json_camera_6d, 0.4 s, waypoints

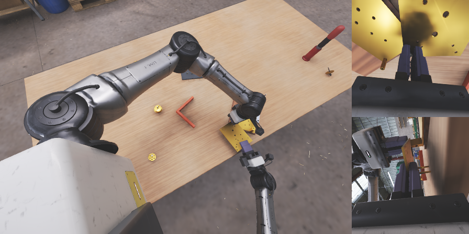R 325 129 658, -31 -89 35, 0 37 93, 3. L 293 17 683, 0 37 93, -93 34 -14, 6. Base. Head 62 68. Camera 698, 0 -37 -93
{"right": {"position": [0.325, 0.129, 0.658], "rotation": [0.952, -0.283, 0.114, -0.002, 0.368, 0.930], "gripper": 0.003}, "left": {"position": [0.293, 0.017, 0.683], "rotation": [0.367, 0.862, -0.348, -0.930, 0.341, -0.138], "gripper": 0.006}, "base": [0.000, 0.000, 0.000], "head": [1.085, 1.187]}

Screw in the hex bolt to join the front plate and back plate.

{"right": {"position": [0.325, 0.128, 0.658], "rotation": [0.952, -0.282, 0.115, -0.003, 0.370, 0.929], "gripper": 0.000}, "left": {"position": [0.293, 0.017, 0.684], "rotation": [-0.531, 0.786, -0.317, -0.848, -0.492, 0.199], "gripper": 0.006}, "base": [0.000, 0.000, 0.000], "head": [1.085, 1.187]}
